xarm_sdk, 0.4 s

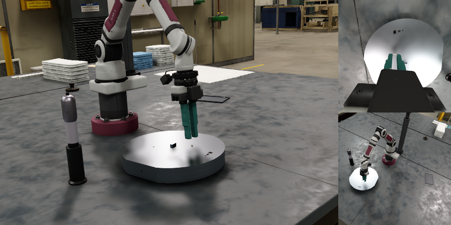R 436 -33 87, 11 -1 -99, -8 -100 0, 12. Camera 1169 -741 435, -73 63 -27, 66 75 -5
arm.set_servo_cartesian([435.5, -33.3, 86.9, 179.7, -6.5, -4.4])
arm.set_gripper_position(129)

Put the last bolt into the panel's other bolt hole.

arm.set_servo_cartesian([436.0, -33.4, 90.6, 179.8, -6.4, -4.4])
